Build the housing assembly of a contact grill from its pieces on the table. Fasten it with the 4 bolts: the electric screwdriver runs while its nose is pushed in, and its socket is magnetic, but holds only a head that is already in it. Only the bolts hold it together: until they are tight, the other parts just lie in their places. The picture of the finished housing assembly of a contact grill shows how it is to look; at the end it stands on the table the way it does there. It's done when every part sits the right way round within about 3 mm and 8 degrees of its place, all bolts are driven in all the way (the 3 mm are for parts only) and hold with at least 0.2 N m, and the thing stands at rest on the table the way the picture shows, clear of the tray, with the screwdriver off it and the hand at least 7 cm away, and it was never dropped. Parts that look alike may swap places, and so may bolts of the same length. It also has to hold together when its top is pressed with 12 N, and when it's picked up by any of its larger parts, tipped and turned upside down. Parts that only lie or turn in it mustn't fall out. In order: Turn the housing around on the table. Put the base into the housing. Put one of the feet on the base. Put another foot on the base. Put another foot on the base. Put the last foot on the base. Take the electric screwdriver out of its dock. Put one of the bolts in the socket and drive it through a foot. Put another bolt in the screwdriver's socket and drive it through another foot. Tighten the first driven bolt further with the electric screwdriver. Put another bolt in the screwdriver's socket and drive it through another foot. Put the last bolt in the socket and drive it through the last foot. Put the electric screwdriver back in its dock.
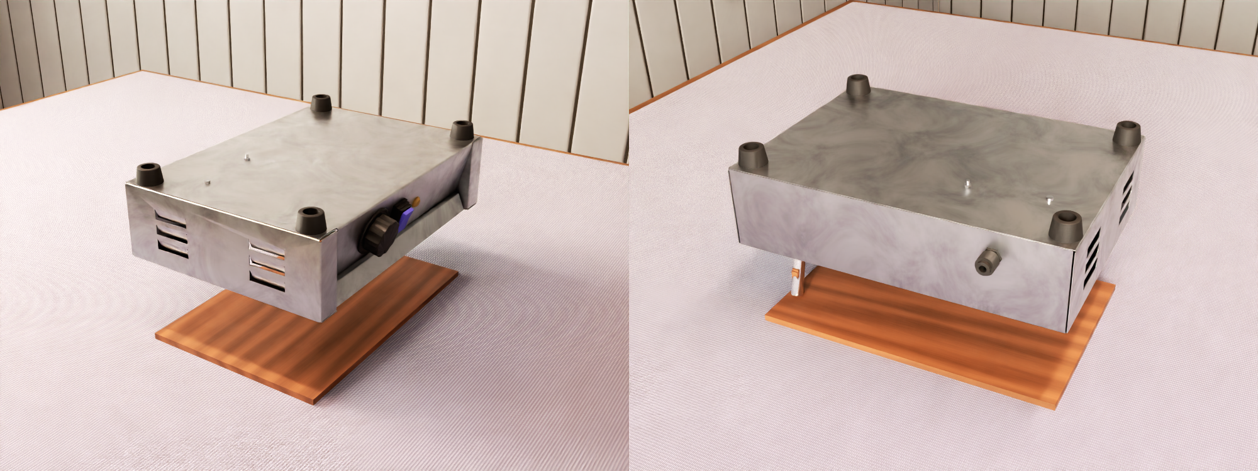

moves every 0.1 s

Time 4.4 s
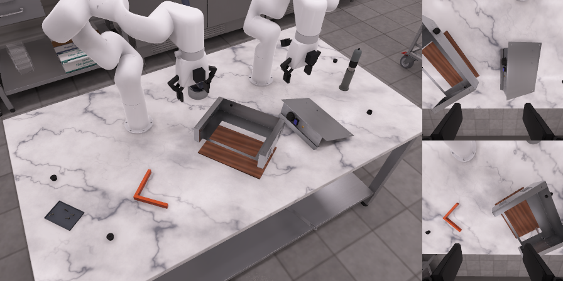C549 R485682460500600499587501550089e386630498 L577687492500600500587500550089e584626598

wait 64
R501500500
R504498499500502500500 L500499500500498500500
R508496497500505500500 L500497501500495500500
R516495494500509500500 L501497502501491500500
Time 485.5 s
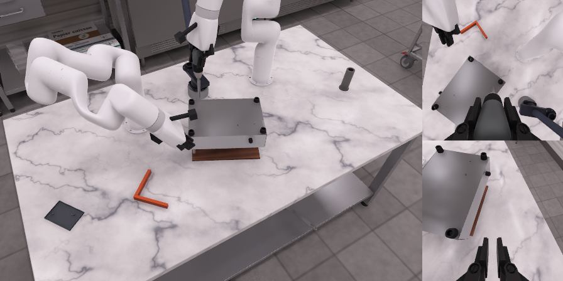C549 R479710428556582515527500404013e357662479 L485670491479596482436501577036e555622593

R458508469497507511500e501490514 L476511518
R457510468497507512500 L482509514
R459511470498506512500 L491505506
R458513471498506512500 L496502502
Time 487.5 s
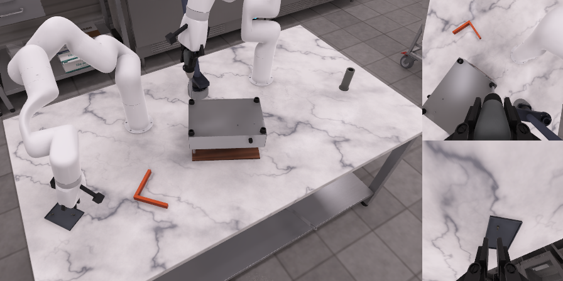C549 R381746392476597506477500403013e369645484 L478674496479596482436500577036e555623594

R475519496502505509500
R484515497501503507500
R493510498501502505500
R497506498
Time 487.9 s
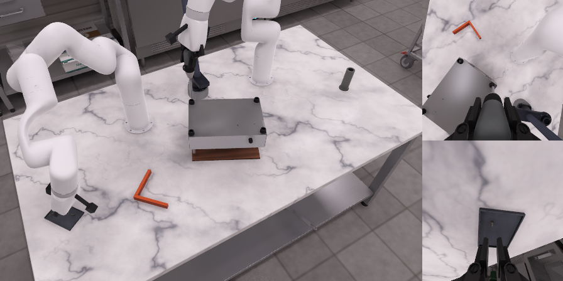C549 R374751391467594509472500404013e370647478 L478674496479596482436500577036e555623594

R500502499500500501500
hold
hold
hold
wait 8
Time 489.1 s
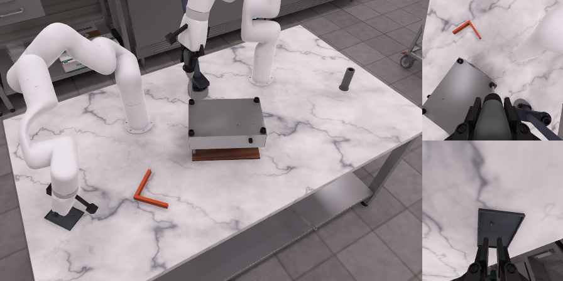C549 R375752391467594509472500404013e370647477 L478674496479596482436500577036e555623594

hold
hold
hold
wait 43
L500500500
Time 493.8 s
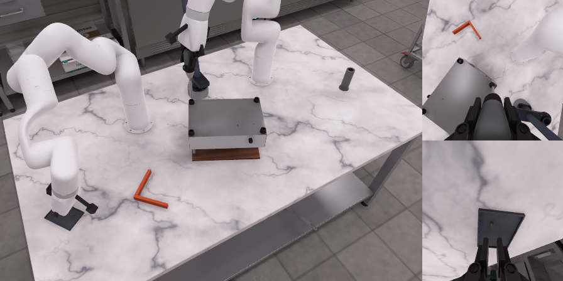C549 R375752391467594509472500404013e370647477 L478674496479596482436500577036e555623594

L500501499
L500502497
L500502496
L500502497
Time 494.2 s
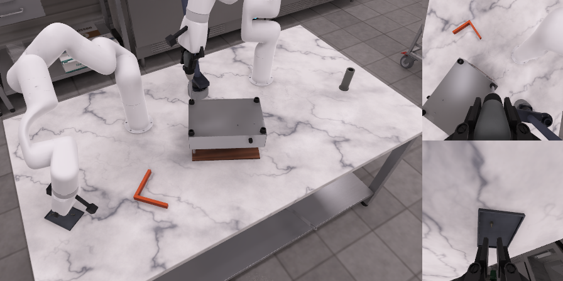C549 R375752391467594509472500404013e370647477 L478675495479596482436500577036e554623593

L499502499
L500502500
L500501500
L500501500
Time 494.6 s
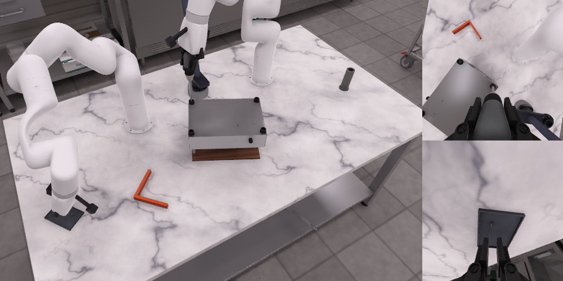C549 R375752391467594509472500404013e370647477 L478676495479596482436500577036e554623592

L501502500
L501502501
L501501500
L500501500
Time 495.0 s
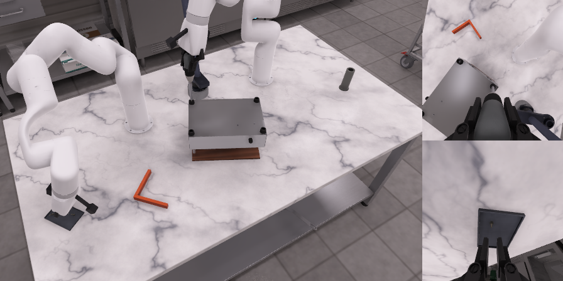C549 R375752391467594509472500404013e370647477 L478677495479596482436500577036e554623593

L500502500
hold
L500500500
L500500499
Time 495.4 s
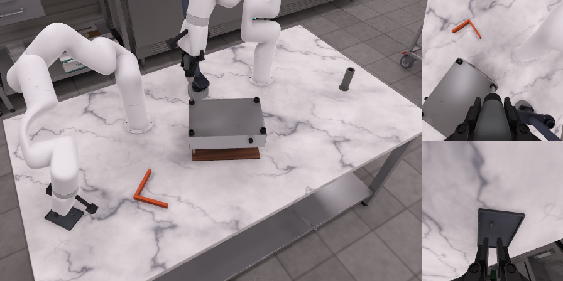C549 R375752391467594509472500404013e370647477 L478678495479596482436500577036e554623593

L500501499
hold
L500499500
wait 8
L500500500
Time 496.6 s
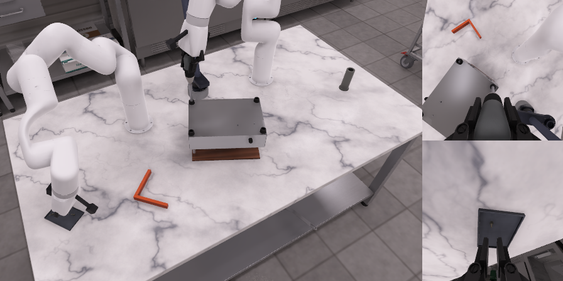C549 R375752391467594509472500404013e370647477 L478678494479596482436500577036e554623592

hold
L500501500
hold
L501501500
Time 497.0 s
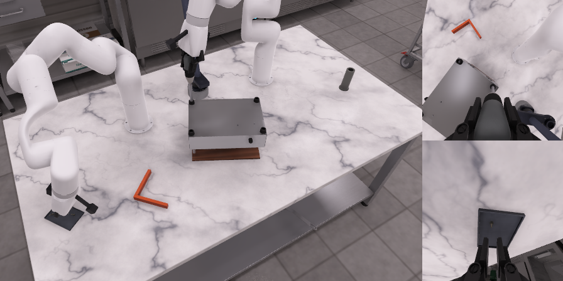C549 R375752391467594509472500404013e370647477 L478678494479596482436500577036e554623592

hold
L500500501
hold
L499500501
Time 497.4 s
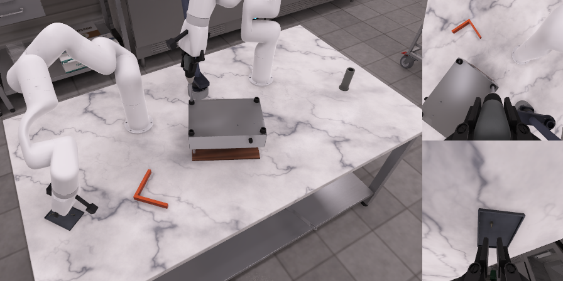C549 R375752391467594509472500404013e370647477 L478678495479596482436500577036e554623593

hold
L500500499
L500500498
hold
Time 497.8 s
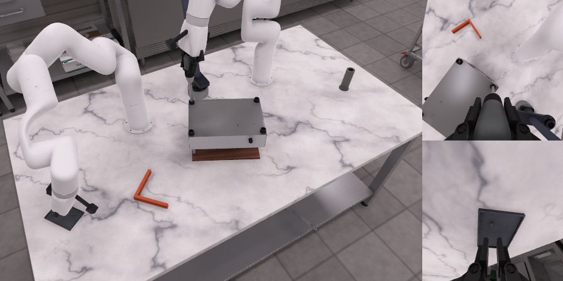C549 R375752391467594509472500404013e370647477 L478678494479596482436500577036e554622592

hold
L501499501
L501499502
hold
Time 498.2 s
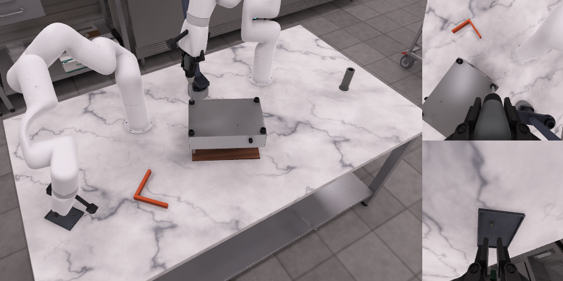C549 R375752391467594509472500404013e370647477 L479678495479596482436500577036e554623593

L499500500
hold
hold
hold
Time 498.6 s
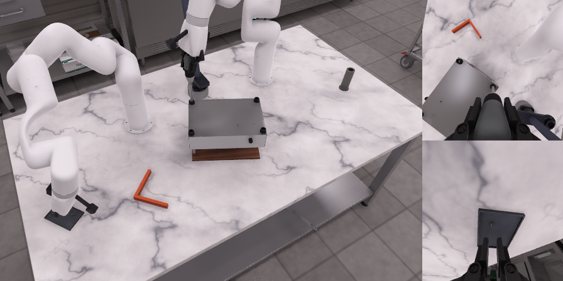C549 R375752391467594509472500404013e370647477 L478678495479596482436501577036e554623593

hold
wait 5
L499500499
L497500498
hold
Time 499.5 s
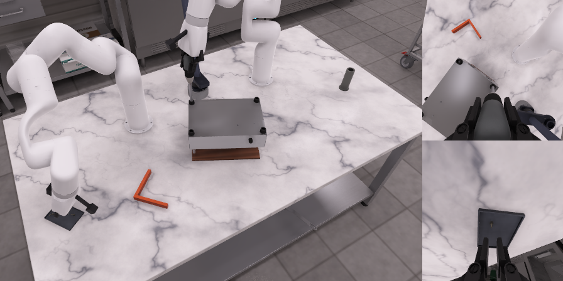C549 R375752391467594509472500404013e370647477 L478678494479596482436501577036e554622592

L500499499
L502499499
hold
L502499500
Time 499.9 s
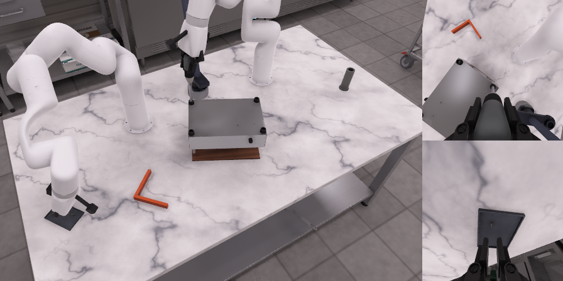C549 R375752391467594509472500404013e370647477 L478678494478596482436500577036e554622592

L502500501
L502500502
hold
L499500502
